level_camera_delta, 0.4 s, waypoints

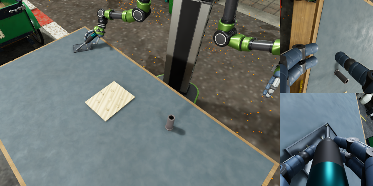R -406 934 1272, -77 44 -46, -62 -69 38, 21, tips 0 -20 145, 12 19 146, -12 17 146. L 611 734 584, -31 84 -45, -50 -55 -67, 26, tips 0 22 146, 12 -21 147, -12 -21 147. Base. Camera 992, 0 78 63, 100 0 0

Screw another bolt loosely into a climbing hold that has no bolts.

R494504492500500500485t500521492i500482492m500483493 L499500500500500500499t500499500i500501500m500500500 B500500500
